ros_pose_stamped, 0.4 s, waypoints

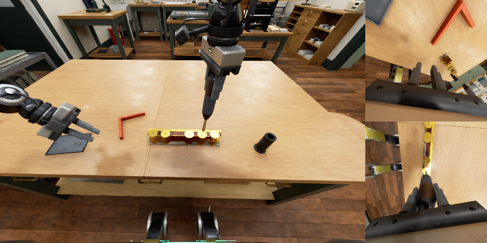R 417 -83 269, 1 0 -100, 97 26 1, 37. L 380 327 106, 2 -60 -80, 58 -64 50, 25. Base. Head 0 48. Camera 119 0 468, 67 0 -74, 0 -100 0
right_pose: {position: {x: 0.4165, y: -0.0830, z: 0.2689}, orientation: {x: 0.609, y: 0.793, z: 0.004, w: 0.001}}
right_gripper: {position: 0.0367}
left_pose: {position: {x: 0.3802, y: 0.3269, z: 0.1059}, orientation: {x: 0.903, y: 0.291, z: -0.084, w: 0.305}}
left_gripper: {position: 0.0246}
base: {forward: 0.0000, left: 0.0000, turn_left: 0.000}
head: {pan: -0.002, tilt: 0.837}

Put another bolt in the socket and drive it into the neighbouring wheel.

right_pose: {position: {x: 0.4159, y: -0.0833, z: 0.2693}, orientation: {x: 0.609, y: 0.793, z: 0.003, w: 0.001}}
right_gripper: {position: 0.0268}
left_pose: {position: {x: 0.3803, y: 0.3802, z: 0.0957}, orientation: {x: 0.819, y: 0.531, z: -0.111, w: 0.189}}
left_gripper: {position: 0.0216}
base: {forward: -0.0001, left: 0.0000, turn_left: 0.000}
head: {pan: 0.000, tilt: 0.838}
